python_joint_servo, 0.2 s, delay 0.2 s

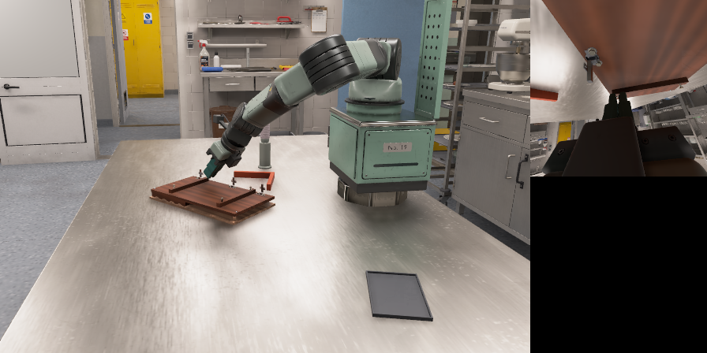R joints -58 86 -60 125 -43 -29 -46, 457 -100 62, 45 -48 -76, 73 68 0, 6. Camera 513 1210 443, -16 -94 -29, -99 16 0
arm.servo_j([-1.006, 1.509, -1.045, 2.174, -0.746, -0.498, -0.809])
arm.gripper.move(0.006)

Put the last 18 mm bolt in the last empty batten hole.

arm.servo_j([-0.991, 1.531, -1.063, 2.152, -0.772, -0.514, -0.780])
arm.gripper.move(0.003)
